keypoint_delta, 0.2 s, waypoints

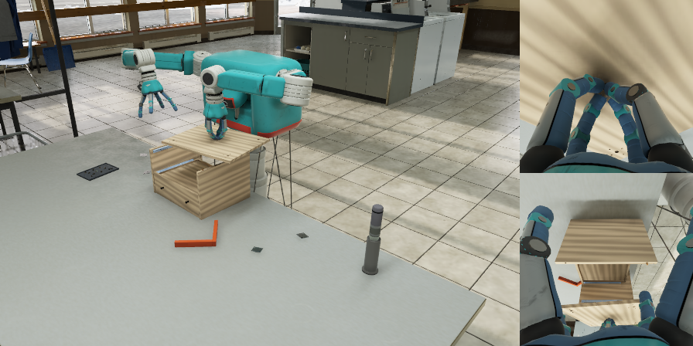R -412 547 1733, 19 96 -20, 98 -19 2, 126, tips 0 -73 123, 96 0 109, 0 73 123, -96 0 109. L -155 562 1492, 0 100 1, 55 -1 83, 0, tips 0 5 123, 12 0 122, 0 -8 122, -10 0 122. Base. Camera 1588, 0 43 90, 100 0 0

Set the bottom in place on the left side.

R499500499502501501502500504t500500500i500500500m500500500r499500499 L446518543501500496497500499t500486490i481504488m499516489r522504485 B500500500
